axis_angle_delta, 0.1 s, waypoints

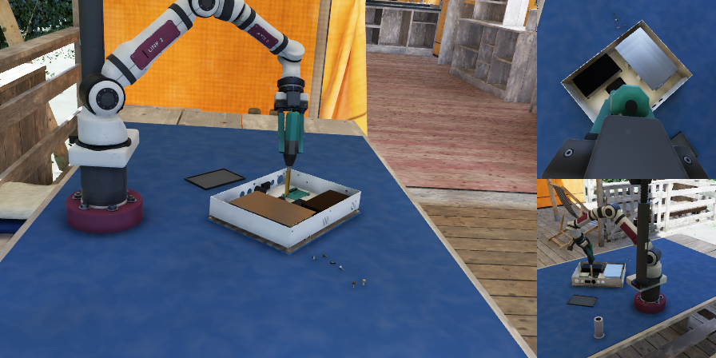R 431 115 158, 4 -47 -88, -100 -7 0, 34. Camera 283 -1167 557, 7 93 -35, 100 -5 8

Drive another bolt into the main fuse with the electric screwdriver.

position: 0.0 0.0 0.1; rotation: -0.56 0.37 -0.74 0.1; gripper: 0.0
